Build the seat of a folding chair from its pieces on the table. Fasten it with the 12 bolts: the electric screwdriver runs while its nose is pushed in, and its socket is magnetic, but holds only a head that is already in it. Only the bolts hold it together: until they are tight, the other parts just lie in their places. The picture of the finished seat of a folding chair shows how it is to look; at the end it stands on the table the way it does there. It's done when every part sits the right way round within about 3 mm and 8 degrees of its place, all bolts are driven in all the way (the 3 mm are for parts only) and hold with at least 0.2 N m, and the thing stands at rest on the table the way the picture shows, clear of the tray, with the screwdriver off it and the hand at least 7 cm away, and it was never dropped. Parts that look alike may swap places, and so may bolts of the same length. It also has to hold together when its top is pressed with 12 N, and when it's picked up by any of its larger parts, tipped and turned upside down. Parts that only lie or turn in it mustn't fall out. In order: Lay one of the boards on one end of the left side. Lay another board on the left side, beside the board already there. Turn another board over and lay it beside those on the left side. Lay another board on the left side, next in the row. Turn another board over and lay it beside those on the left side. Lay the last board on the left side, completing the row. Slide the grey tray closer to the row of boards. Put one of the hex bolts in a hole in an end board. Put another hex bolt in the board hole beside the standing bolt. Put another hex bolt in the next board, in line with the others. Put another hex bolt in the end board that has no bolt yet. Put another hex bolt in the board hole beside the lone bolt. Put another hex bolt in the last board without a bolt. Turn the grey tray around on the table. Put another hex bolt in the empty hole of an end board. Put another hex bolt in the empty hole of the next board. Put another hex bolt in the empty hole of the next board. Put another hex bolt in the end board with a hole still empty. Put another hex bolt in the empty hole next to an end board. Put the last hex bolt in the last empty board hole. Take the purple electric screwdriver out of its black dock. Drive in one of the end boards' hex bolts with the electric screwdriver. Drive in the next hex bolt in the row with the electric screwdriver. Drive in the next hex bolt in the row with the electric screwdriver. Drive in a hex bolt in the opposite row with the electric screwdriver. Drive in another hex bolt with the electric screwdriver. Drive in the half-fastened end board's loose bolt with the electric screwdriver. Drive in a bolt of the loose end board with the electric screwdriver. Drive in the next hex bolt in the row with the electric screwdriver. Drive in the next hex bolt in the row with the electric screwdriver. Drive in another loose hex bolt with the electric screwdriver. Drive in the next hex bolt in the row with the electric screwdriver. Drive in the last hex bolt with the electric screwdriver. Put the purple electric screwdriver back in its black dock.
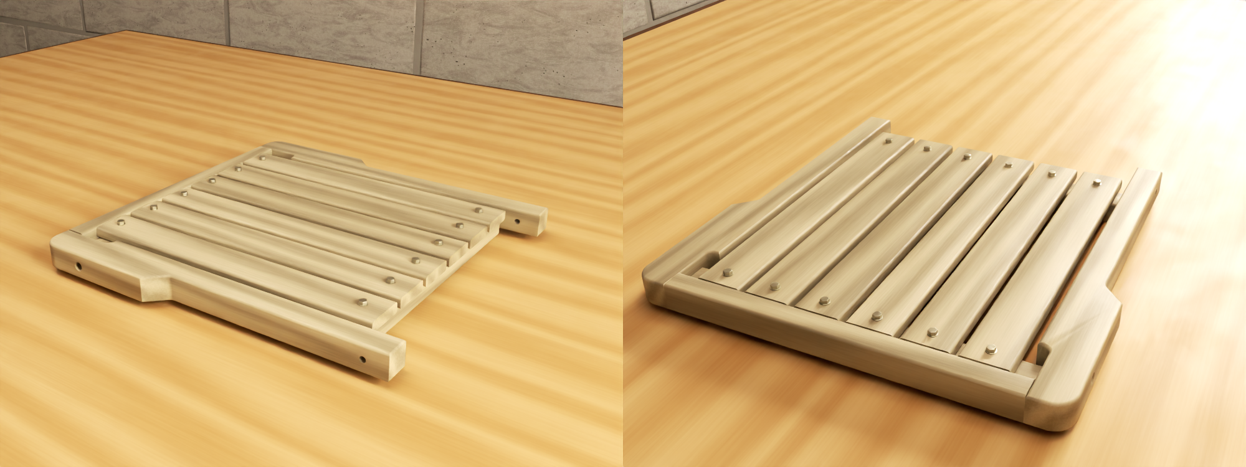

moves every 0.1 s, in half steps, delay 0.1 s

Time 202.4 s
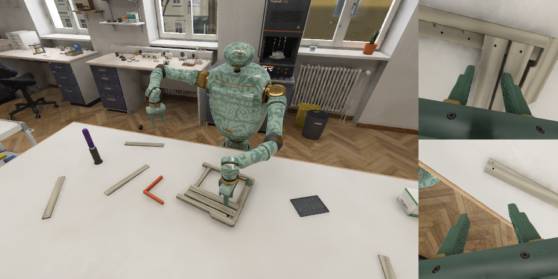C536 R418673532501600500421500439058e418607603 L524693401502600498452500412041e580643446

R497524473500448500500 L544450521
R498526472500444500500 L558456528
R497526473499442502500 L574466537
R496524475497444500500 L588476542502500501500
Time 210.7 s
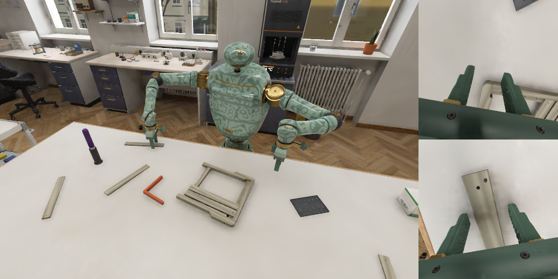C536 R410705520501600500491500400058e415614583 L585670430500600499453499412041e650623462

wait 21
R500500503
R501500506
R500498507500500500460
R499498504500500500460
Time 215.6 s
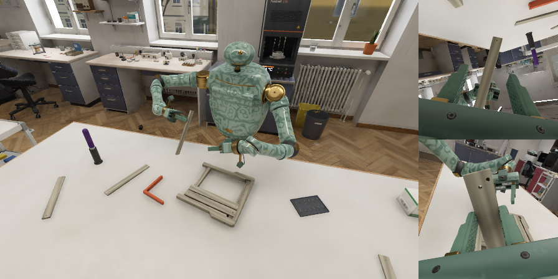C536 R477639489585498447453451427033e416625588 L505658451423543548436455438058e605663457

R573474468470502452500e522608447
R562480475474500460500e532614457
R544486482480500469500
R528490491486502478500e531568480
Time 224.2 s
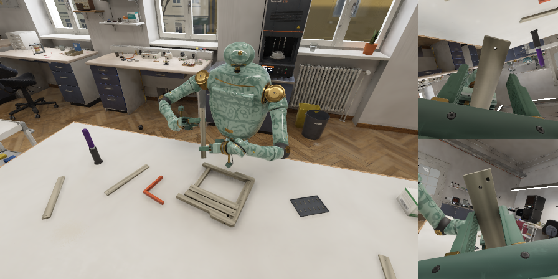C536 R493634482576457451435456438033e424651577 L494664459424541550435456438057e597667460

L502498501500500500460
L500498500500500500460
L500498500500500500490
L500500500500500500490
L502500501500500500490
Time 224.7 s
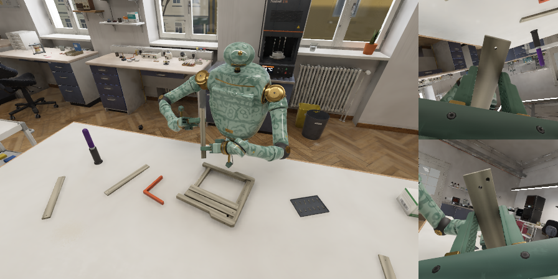C536 R493634482576457451435456438033e424651577 L494664459424541550435456438033e597667460

hold
hold
hold
hold
L500498500
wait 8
R502500501500500500525
hold
hold
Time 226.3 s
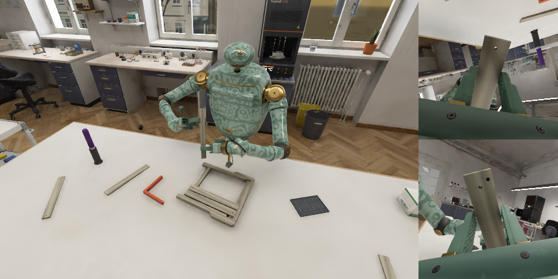C536 R493634482576457451435456438058e424651577 L494664459424541550435456438033e597667460

R499498502
hold
R495502504
R488506506e501504508
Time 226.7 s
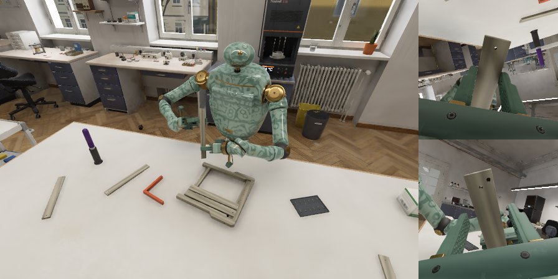C536 R492634483576457451435456438058e424651577 L494664459424541550435456438033e597667460

R473512511502500501500e502506521
R460518516
R446524521509504501500e500498546
R437530520519510501500e500496559
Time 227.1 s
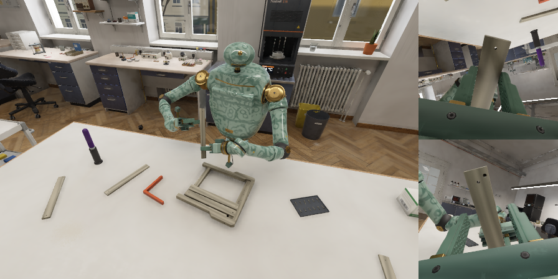C536 R484638486576459449435457437058e424651584 L494664459424541550435456438033e597667460

R436530519529516501500e499486568 L503502495498498496500
R436528514538520502500 L509504487496496492500
R435526509546524500500 L519508472494492484500
R433526505552526502500 L530512457492486473500
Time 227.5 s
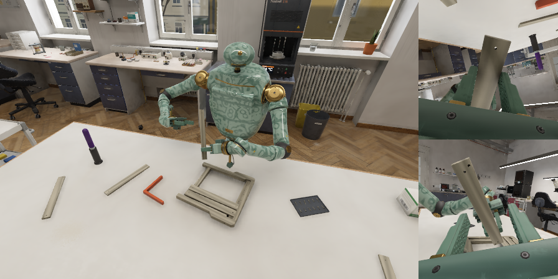C536 R469644489567477430426474438058e422644598 L496665456425548546434458437033e599665458

R433526505554528503500 L542516439489482463500e520456468
R435528509554528503500 L551522426486478456500
R437528510552526502500 L554524418485478451500
R438526508549524503500 L555526417485478451500
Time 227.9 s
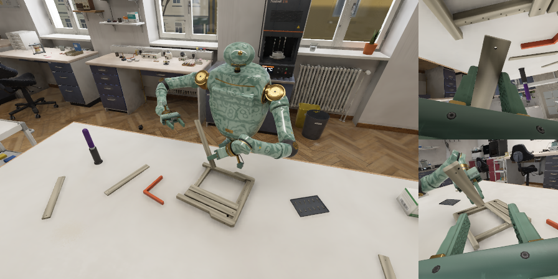C536 R455651490552509415415495447058e420627607 L506670441438573530434473430033e603654450

R442524510545524502500 L556524420486478454500
R447522517542524503500 L554520426486480456500
R451520522543522501500 L552516432486480456500
R449522531548524502500 L554518426486478454500
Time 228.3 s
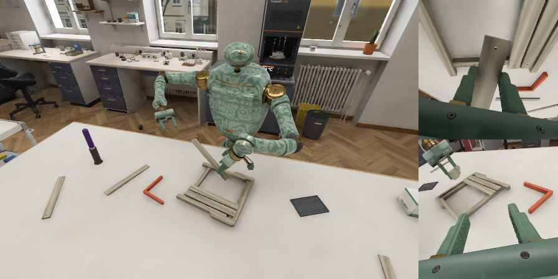C536 R444655493538537415408508463058e420618611 L518674424463592514439487422033e602643445

R447528541554528503500 L557520418484478453500
R450530551555530504500 L554516426486480456500
R456528560555530504500 L547510440489484463500
R462526566554530503500 L533504460493488475500
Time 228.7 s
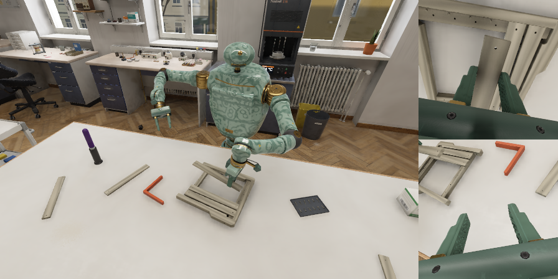C536 R433662504520569430402516488058e422615614 L529678408493600502449498414033e596635442

R466524569555530502500 L520502478494494484500
R467522572557528503500 L510502490
R467520572557528503500
R470518572555528502500 L500498500500498500500
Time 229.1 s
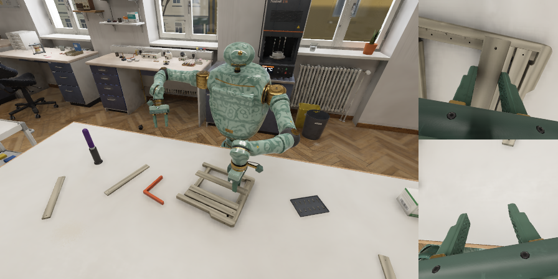C536 R425667521505593464403513519058e421615613 L532678405500600500451500413033e594634442

R472516568552526502500 L500498503
R476514559548522502500
R483512549539516500500
R490508535527510499500
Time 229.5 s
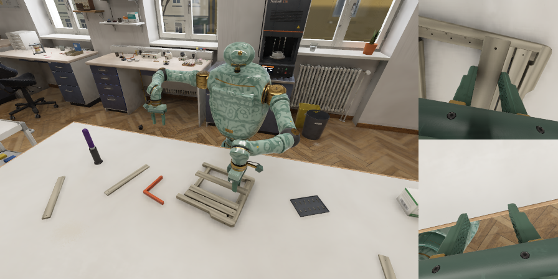C536 R420670532501600491406504535058e419614609 L532678405500600499452500412033e594633442

R497504522517506500500
R499502512509504501500
hold
hold
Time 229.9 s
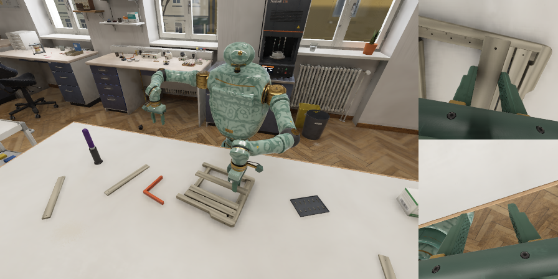C536 R419671534500600499408501538058e419614607 L532678405500600500452500412033e594633442

hold
hold
hold
R502500501
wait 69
L499502502
L498506503
L495516507
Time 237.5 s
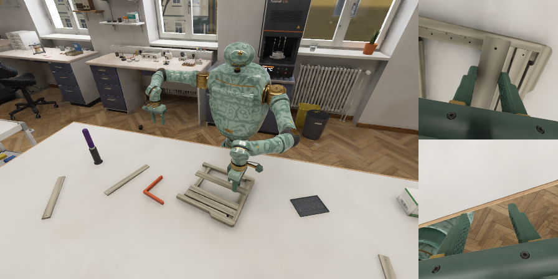C536 R419671535500600499408501538058e419614607 L532679405500600500452500412033e594634442

L493524510
L491534513
L488544514502500501500
L489546512502498501500
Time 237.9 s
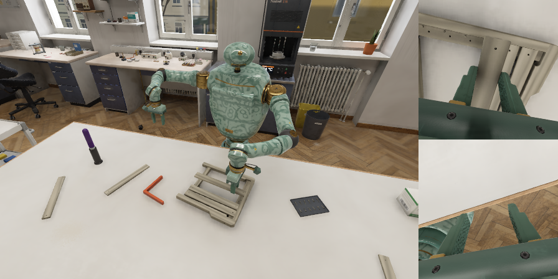C536 R419671535500600499408501538058e419614607 L530685407500600500452500412033e593638443

L490540510
L492530509
L492520504
L494510501
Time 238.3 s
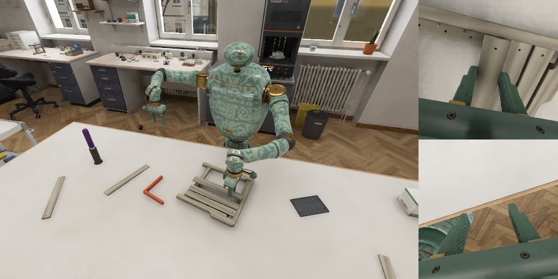C536 R419671535500600499408501538058e419614607 L528693409500600501453500412033e591642444

hold
L502500501
hold
hold
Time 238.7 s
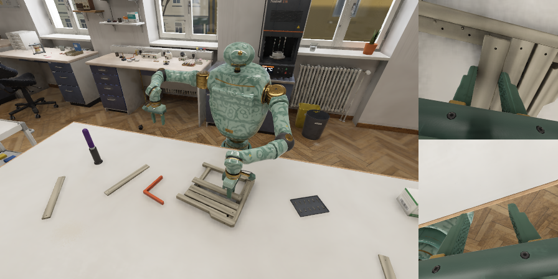C536 R419671535500600499408501538058e419614607 L528694409500600500453500412033e591642444

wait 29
L500500503
L500502503
L502508501
L503510500498500499500
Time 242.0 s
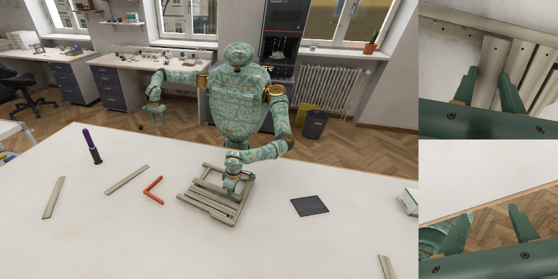C536 R419671535500600499408501538058e419614607 L528695409500600500453500412033e591642444

L501510498
L500508500
L500508500498500499500
hold
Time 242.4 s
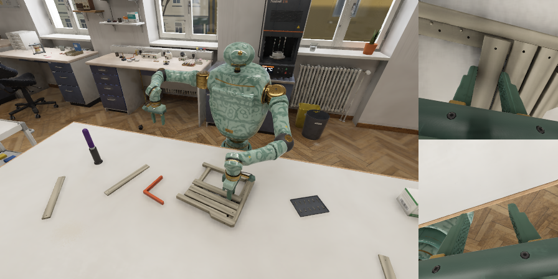C536 R419671535500600499408501538058e419614607 L528698409501600499453500412033e591643445

L503502500498500499500
L503502500
hold
hold
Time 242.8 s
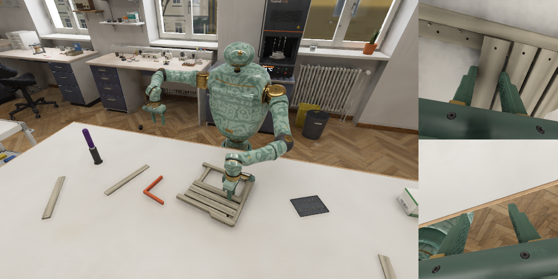C536 R419671535500600499408501538058e419614607 L528698409501600499453499412033e591644445

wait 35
L502500501501500498515
L502500501501500498508
L500498500498500499500
L500498500
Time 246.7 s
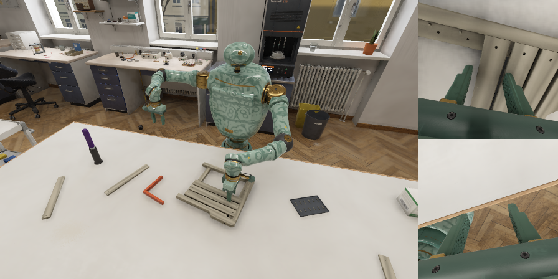C536 R419671535500600499408501538058e419614607 L528698409502600499453500412041e590644445

hold
hold
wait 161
L502494501
L500490503
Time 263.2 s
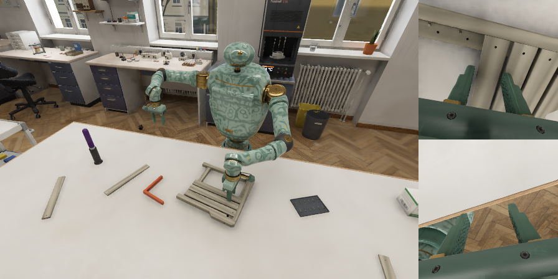C536 R419671535500600499408501538058e419614607 L528698409502600498453500412041e591643445

L499478502
L500466500
L508456503
L520452507
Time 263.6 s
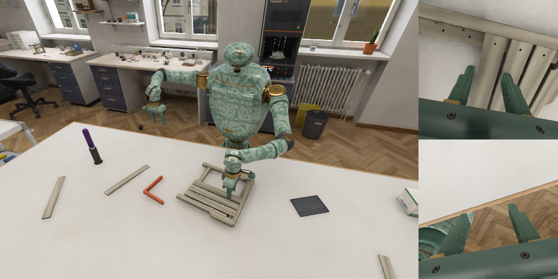C536 R419671535500600499408501538058e419614607 L529692409502600498453499412041e592640444

L535450512
L551454518502500501500
L568462525
L583470531
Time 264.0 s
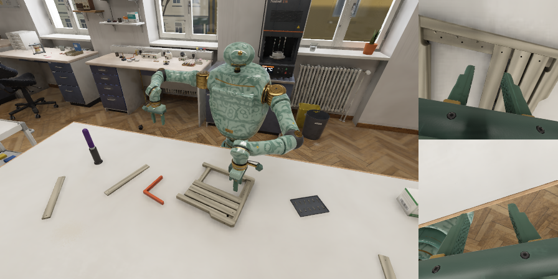C536 R419671534500600499408501538058e419614607 L539682413501600498453499412041e604636443

L591476534e595488515
L594476534
L595478532503500500500
L595478532
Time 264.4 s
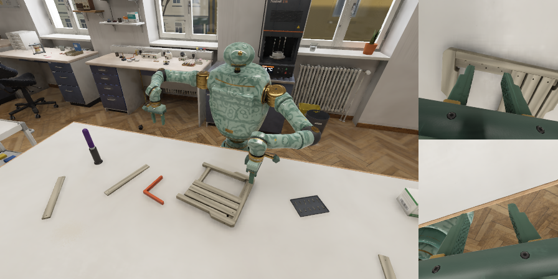C536 R419671535500600499408501538058e419615607 L561676420501600498453499412041e625632447

L593480535504500501500
L587480536
L576482534502500501500
L564484527
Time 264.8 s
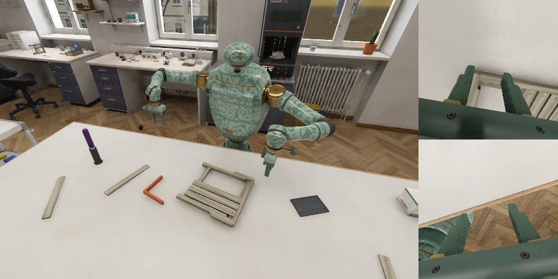C536 R419671535500600499408501538058e419615607 L576673427500600499453499412041e643625456

L548488519
L531492512
L517496507
hold
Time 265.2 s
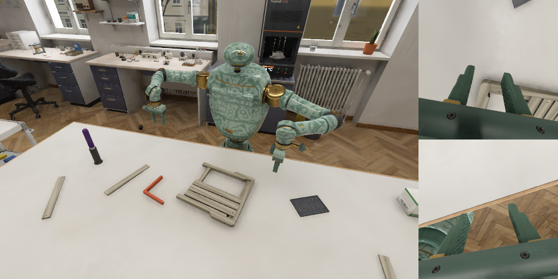C536 R419671535500600499408501538058e419615607 L584671430500600499453499412041e649621461

L502498501
hold
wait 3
B500498503
B499492511
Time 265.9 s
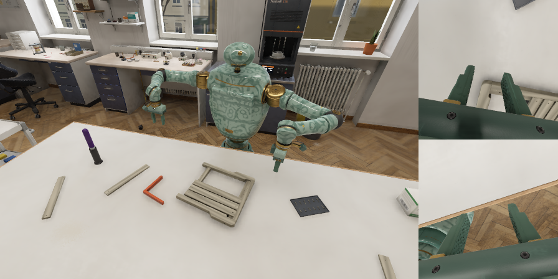C536 R419670534500600499407501538058e418615607 L584671430500600500453499412041e649621462

B498485523
B498478534
B498471545
B497464555
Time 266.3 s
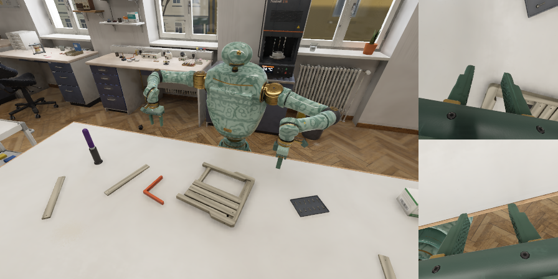C536 R416670527500600499404501529058e408615599 L590671439500600500462499407041e652621476

B497459562
B497454569
B497451574
B498449578
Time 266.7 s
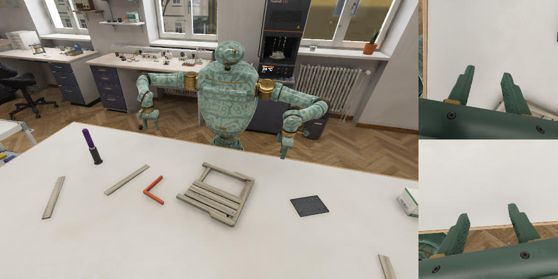C536 R411671510501600499400501509058e389615579 L600671459500600499482499402041e653621508

B498448579
B497448579
B497449577
B497451573
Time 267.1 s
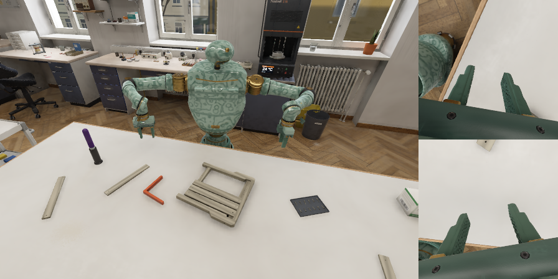C536 R411670487501600499402501483058e373615552 L606671487500600499508499400041e646621544

B497455567
B497461560
B498466552
B498472542
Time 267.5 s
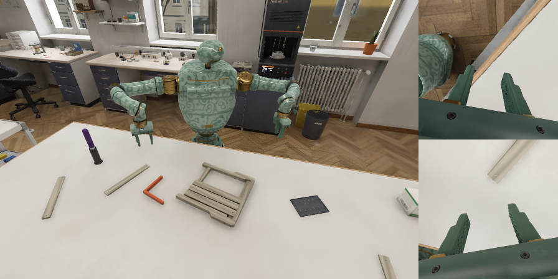C536 R413671474501600499405501468058e365615528 L606671504500600499523499403041e634621571

B498480531
B499487520
hold
hold
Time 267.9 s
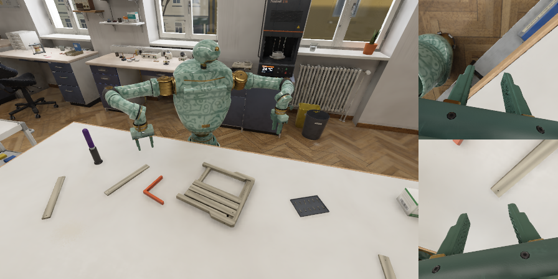C536 R415671468501600499408501461058e363615519 L605671511500600499530499404041e629621580

hold
hold
hold
hold
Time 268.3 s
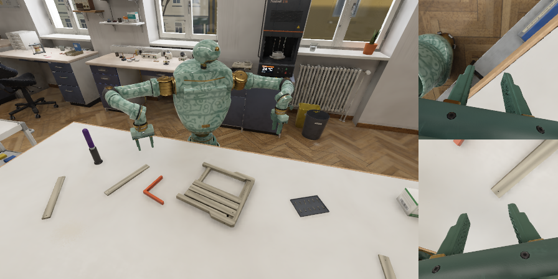C536 R415671468501600499408501462058e363615520 L605671511500600499529499404041e629621579

hold
hold
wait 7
R493502495500504500500
R486504488500510500500
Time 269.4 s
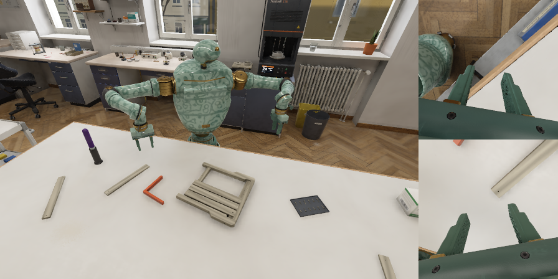C536 R414671468501600499407501463058e363615520 L605671511500600499529499404041e629621579

R473508476500518500500
R462512464500526500500
R450516453500536500500
R438518445500546500500
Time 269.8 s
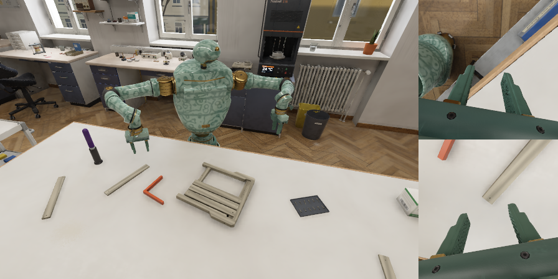C536 R406673461501600499402501481058e363615519 L605671511500600499529499404041e629621579

R432522440500550500500
R429524434499550502500
R428522433499550502500
R429520431499552502500
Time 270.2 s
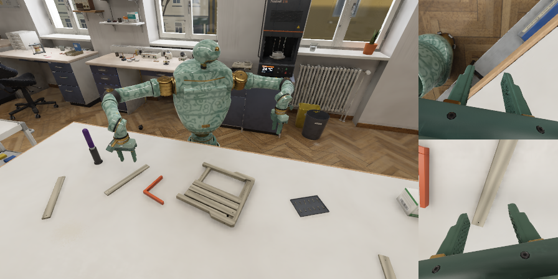C536 R390679445501600500403501523058e366617514 L605671511500600499529499404041e629621579

R429520431499550502500
R429522431499548502500
R440520439499542502500
R454516451499534502500
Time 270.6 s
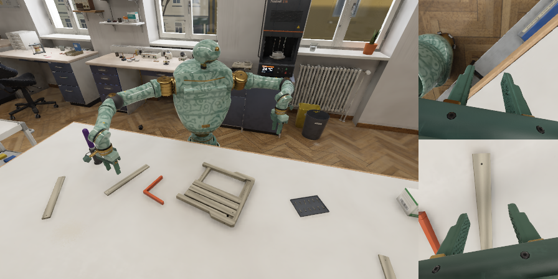C536 R377683433501600501414501551058e373619504 L605671511500600499529499404041e629621579

R470510467498524503500
R479506481496516502500
R490502490497508500500
hold
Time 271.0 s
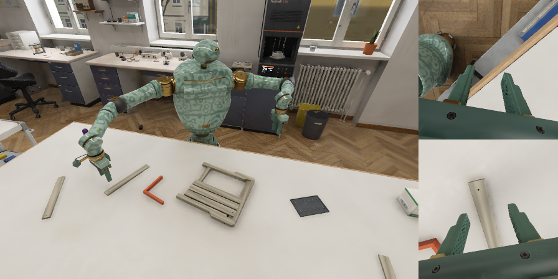C536 R372685428500600499422501562058e378621499 L605671511500600499529499404041e629621579

hold
hold
hold
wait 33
R500502500
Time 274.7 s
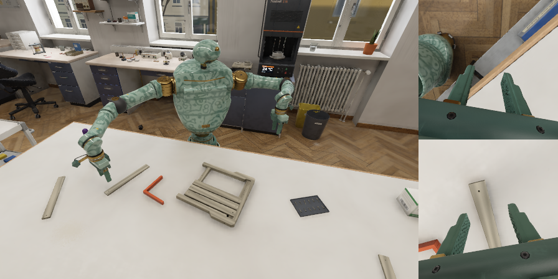C536 R372685428500600499422501562058e378621499 L605671511500600500529499404041e629621579

R504508501
R512518501
R519534504
R524546507500498500500
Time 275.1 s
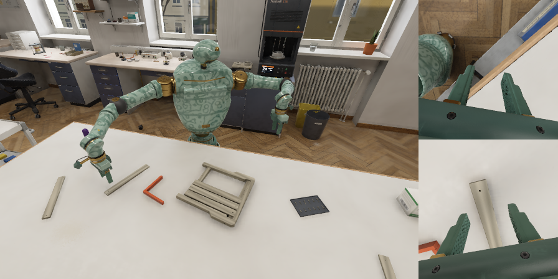C536 R375689428500600499422501562058e378623499 L605671511500600499529499404041e629621579

R524556507
R523556506
R515546506
R508534506
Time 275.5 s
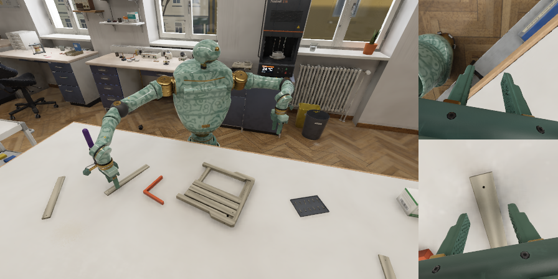C536 R379702429500600499421500561058e379628499 L605671511500600500529499404041e629621579

R502522504
R499512502
hold
R500500500
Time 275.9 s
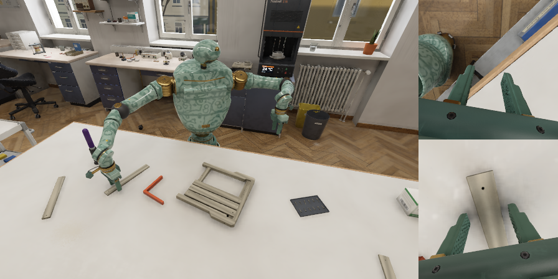C536 R379704429500600499421501561058e380629499 L605671511500600499529499404041e629621579

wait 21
R499500502
R498500503
R498500503500500500460
R498498503500500500460
R500498503500500500460
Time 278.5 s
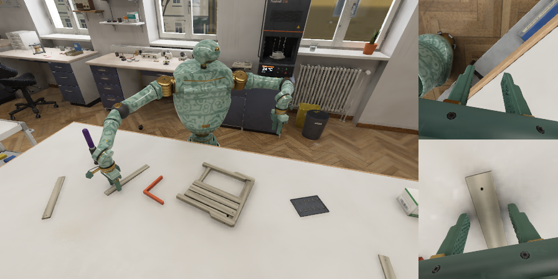C536 R379704430500600499421501561037e379629499 L605671511500600500529499404041e629621579

R502500501500500500490
R500496500500500500490
R498488499500500500490
R501478498
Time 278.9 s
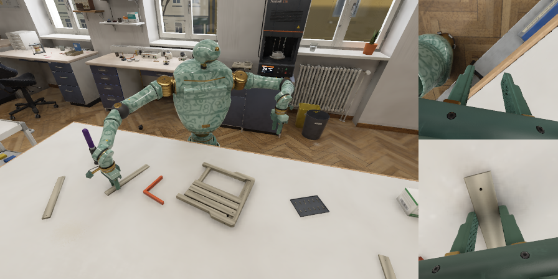C536 R379704430500600499421500561033e379629499 L605671511500600500529499404041e629621579

R509466501500502500500
R521456505500506500500
R536454508500514500500
R553456508500520500500e493476503
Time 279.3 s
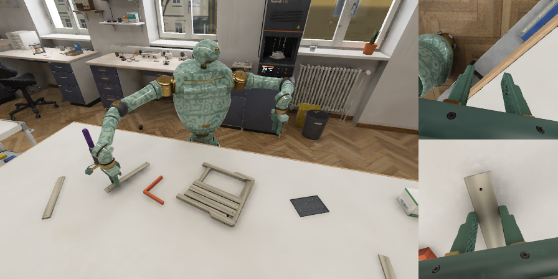C536 R383695430500600499424501566033e377625501 L605671511500600500529499404041e629621579

R571466510503526500500
R584476512503532500500
R591484512501536498500
R597486511500536500500
